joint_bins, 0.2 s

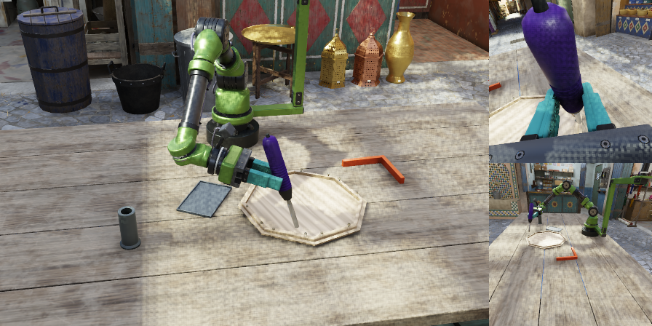R joints 19 46 -3 88 -67 -100 -105, 532 26 929, 36 91 -21, 93 -36 4, 33. Camera 1481 -204 1527, -86 14 -50, 16 99 1

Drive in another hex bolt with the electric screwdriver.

124 130 127 127 129 135 126 1
